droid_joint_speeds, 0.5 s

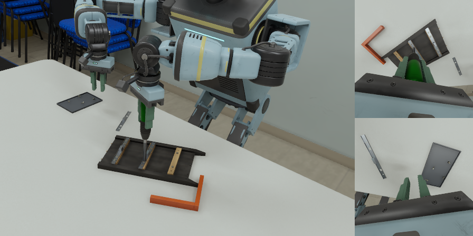R joints 121 61 -96 124 -93 85 -146, 428 -273 848, 0 0 -100, 47 -88 0, 22. L joints 128 22 -93 82 97 -91 40, 574 102 924, 0 0 -100, -33 -95 0, 31. Torso joints 354. Base. Camera 1243 707 1461, -70 -51 -50, -63 77 8

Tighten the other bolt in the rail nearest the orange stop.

[0.00, 0.00, 0.00, 0.00, 0.00, 0.00, 0.00, 0.80, 0.00, 0.00, 0.00, 0.00, 0.00, 0.00, 0.00, 1.00, 0.000, 0.000, 0.000, 0.000]
